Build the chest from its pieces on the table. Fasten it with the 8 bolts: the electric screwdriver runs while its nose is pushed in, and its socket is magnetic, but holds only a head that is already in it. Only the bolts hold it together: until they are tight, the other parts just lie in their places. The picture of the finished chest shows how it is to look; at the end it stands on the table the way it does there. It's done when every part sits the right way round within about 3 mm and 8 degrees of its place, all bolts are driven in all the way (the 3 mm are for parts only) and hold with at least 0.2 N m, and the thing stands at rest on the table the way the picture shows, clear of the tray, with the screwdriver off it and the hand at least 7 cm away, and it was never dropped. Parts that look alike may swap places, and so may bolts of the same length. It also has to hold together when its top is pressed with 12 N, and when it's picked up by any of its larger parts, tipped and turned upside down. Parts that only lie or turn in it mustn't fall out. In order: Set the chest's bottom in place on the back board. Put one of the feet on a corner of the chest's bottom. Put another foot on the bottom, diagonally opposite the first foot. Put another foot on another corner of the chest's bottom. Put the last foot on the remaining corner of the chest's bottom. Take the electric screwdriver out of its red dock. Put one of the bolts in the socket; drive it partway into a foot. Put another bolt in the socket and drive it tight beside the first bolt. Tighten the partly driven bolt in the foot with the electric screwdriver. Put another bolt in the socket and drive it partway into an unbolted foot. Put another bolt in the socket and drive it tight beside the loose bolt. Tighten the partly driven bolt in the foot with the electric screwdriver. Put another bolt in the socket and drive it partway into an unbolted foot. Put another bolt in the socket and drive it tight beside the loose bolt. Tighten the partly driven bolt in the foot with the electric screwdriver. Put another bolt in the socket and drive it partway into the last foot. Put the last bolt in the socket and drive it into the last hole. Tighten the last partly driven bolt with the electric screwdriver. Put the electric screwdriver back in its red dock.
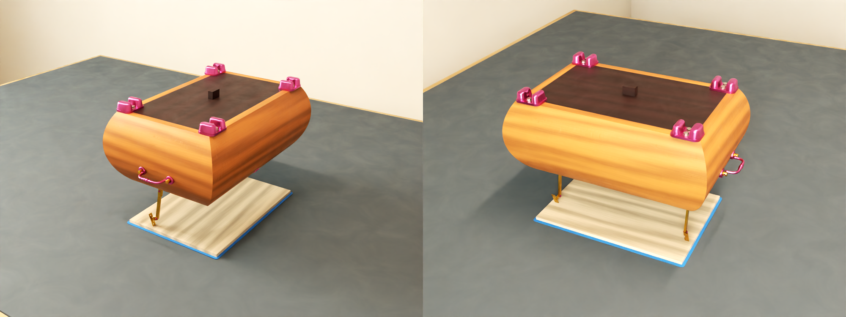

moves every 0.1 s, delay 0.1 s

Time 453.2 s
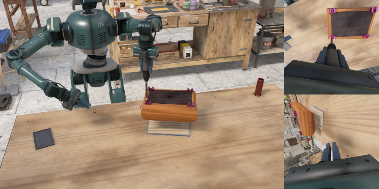C531 R422709564573565521440576474007e326651597 L501653554499600502593502464032e512616626

R460520487521526522500 L502502497
R459518486519528521500 L501500498
R458518486517529521500 L501500499
R458518488516530521500e502480499
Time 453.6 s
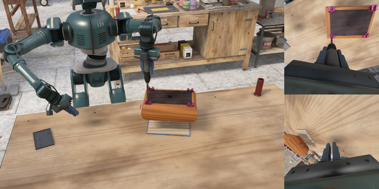C531 R404717558558580516419554523007e324643597 L502654552499600502593501464032e511617625

R459518489515531520500 Le500498501
R460517488513533520500
R459518489511534520500e498498501
R459515486508534519500e496502502
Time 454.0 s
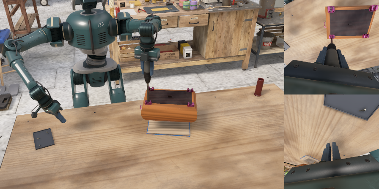C531 R387724553539592512429521567007e325637597 L502654552499600502593501464032e511617625

R458519488507535518500e496508502
R459518487505536517500e498509501
R460517488503535517500e498509501 Le499500500
R461514489501534516500
